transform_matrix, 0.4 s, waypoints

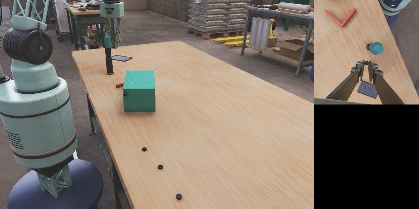R 595 0 165, 1 3 -100, -30 95 2, 15. Base. Camera -607 -960 538, 78 43 -46, 48 -88 0
matrix: -0.954 -0.299 0.007 0.595 -0.299 0.954 0.026 0.000 -0.015 0.023 -1.000 0.165; gripper: 0.015
base: 0.000 0.000 0.000

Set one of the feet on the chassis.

matrix: -0.955 -0.298 0.003 0.547 -0.298 0.955 0.001 -0.159 -0.003 0.000 -1.000 0.175; gripper: 0.010
